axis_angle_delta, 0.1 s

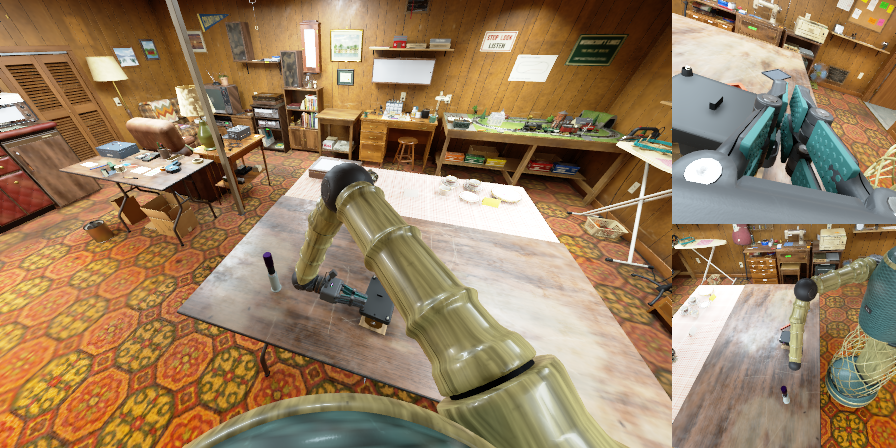R 583 -122 929, -37 -92 -14, -93 38 1, 6. Camera 136 -5 1660, 77 -5 -63, -6 -100 0

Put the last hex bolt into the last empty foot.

position: 0.2 0.4 -0.4; rotation: -0.90 0.43 0.06 8.1; gripper: 0.0
